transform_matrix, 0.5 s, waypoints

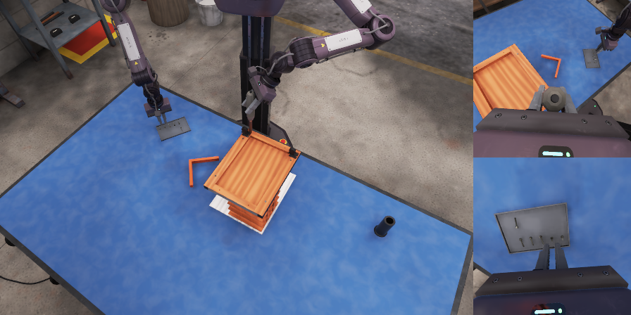R 326 -368 38, 0 1 -100, 56 -83 -1, 10. L 418 65 322, 30 -51 -80, -87 -50 -1, 29. Base. Camera 1208 247 1186, -54 -16 -83, -23 97 -4
right matrix: 0.830 0.558 -0.003 0.326 0.558 -0.830 0.005 -0.368 0.000 -0.006 -1.000 0.038; gripper: 0.010
left matrix: 0.395 -0.868 0.300 0.418 -0.701 -0.496 -0.512 0.065 0.593 -0.008 -0.805 0.322; gripper: 0.029
base: 0.000 0.000 0.000

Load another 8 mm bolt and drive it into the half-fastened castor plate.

left matrix: 0.396 -0.868 0.299 0.418 -0.699 -0.496 -0.515 0.065 0.595 -0.005 -0.804 0.318; gripper: 0.000
